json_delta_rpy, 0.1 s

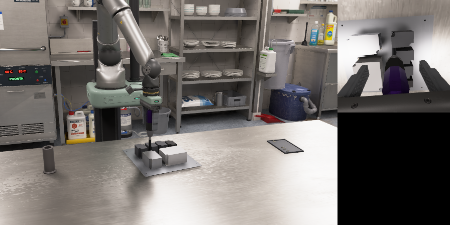R 482 78 148, 2 -3 -100, -99 -14 -1, 84. Base. Camera 1755 -285 595, -90 31 -29, 32 95 2

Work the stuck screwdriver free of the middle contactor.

{"arm": {"position": {"x": -0.1, "y": -0.5, "z": 1.4}, "rotation": {"roll": 0.3, "pitch": 0.5, "yaw": 4.0}}}
